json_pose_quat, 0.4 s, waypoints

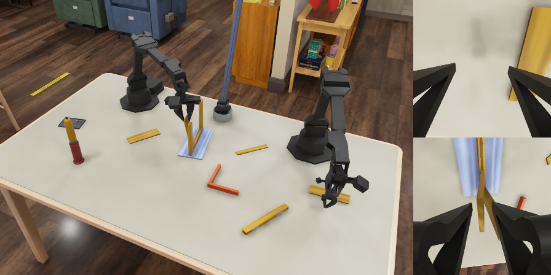R 313 -43 933, 8 18 -98, -20 96 16, 24. L 399 603 812, 0 0 -100, -100 -5 0, 64. Camera 1441 582 1843, -71 -33 -62, -43 90 0
{"right": {"position": [0.313, -0.043, 0.933], "rotation": [0.047, -0.099, 0.990, 0.087], "gripper": 0.024}, "left": {"position": [0.399, 0.603, 0.812], "rotation": [0.001, -0.723, 0.691, -0.001], "gripper": 0.064}}

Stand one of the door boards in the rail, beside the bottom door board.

{"left": {"position": [0.399, 0.604, 0.801], "rotation": [0.002, -0.723, 0.691, 0.001]}}
